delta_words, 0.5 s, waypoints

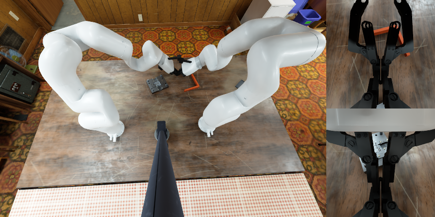R 115 669 548, -77 64 -4, -5 0 100, 2. L 83 644 546, 64 77 3, 5 0 -100, 6. Camera 782, 0 93 36, 100 0 0

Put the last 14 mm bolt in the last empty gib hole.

R up 1 tipaway 0 open 9 L left 1 up 2 tipaway 0 close 6
